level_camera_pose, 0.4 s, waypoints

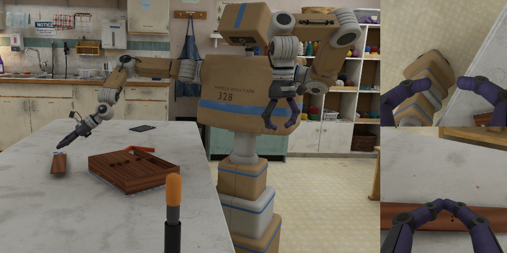R -534 413 1351, -76 60 -25, -31 0 95, 0, tips 0 -5 145, 0 4 146. L 276 225 967, 5 100 -1, -87 4 -48, 32, tips 0 25 131, 0 -24 131. Base. Camera 506, 1 23 97, 100 -3 0
R367603588424560475469500595000t500500500i500500500 L569556492505600499413504452032t500500500i500500500 B500500500

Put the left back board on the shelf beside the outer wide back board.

R359610588t500527483i500461470 L569556492505600499413503452033
